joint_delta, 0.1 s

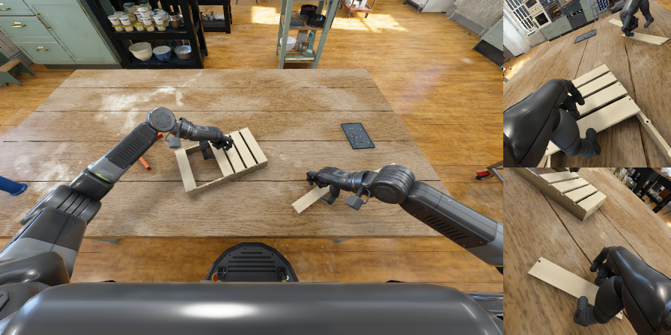R joints 5 69 -24 129 61 -47 13, 341 -225 781, -8 16 -98, 83 56 2, 30, tips 16 16 107, 16 78 107, 6 44 74, -10 41 66, -21 39 60. L joints 48 40 -45 93 90 -65 -30, 476 115 818, -14 -24 -96, -42 89 -16, 28, tips 16 -17 107, 16 -76 108, 6 -43 74, -10 -41 66, -22 -39 59. Torso joints 246. Base. Head 0 53. Camera 105 -1 1320, 53 0 -85, 0 -100 0

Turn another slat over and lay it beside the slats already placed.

R500500500500500500500501t500500500i500500500m500500500r500500500l500500500 L513504504513503487519501t500500500i500499500m500500500r500500500l500500500
